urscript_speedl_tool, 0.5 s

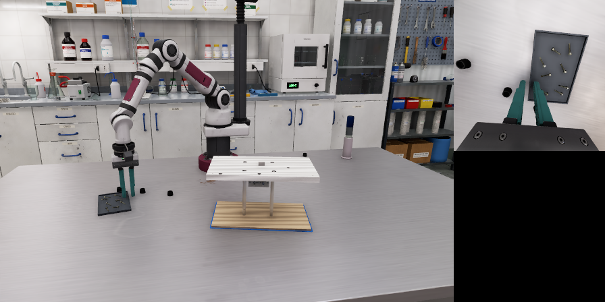R -332 433 978, 0 100 0, -94 0 -35, 16. Camera 449, 0 28 96, 100 1 0

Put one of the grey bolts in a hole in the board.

speedl(in_tool([0.000, 0.000, -0.020, 0.00, 0.00, 0.00]), a=5)
rq_move(224)
